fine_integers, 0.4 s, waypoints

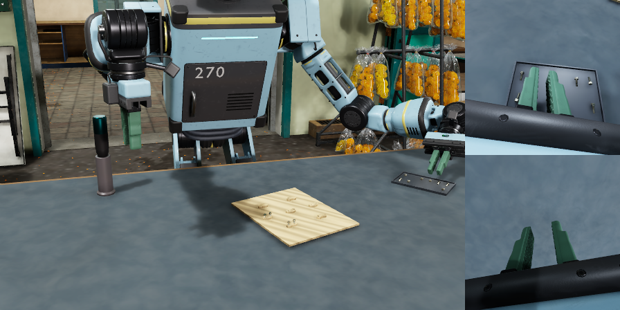R 681 -320 238, 1 0 -100, 96 27 1, 26. L 524 491 48, 54 -66 -52, -81 -58 -12, 12. Base. Camera 1589 -350 513, -92 23 -32, 24 97 0
68065,-32044,23800,18923,24927,99,2631,52377,49096,4768,21584,-12021,12853,1227,0,0,0

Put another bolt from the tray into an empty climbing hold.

68060,-32060,23796,18912,24939,84,2631,51961,51480,3270,21718,-10291,12535,1227,0,-1,0
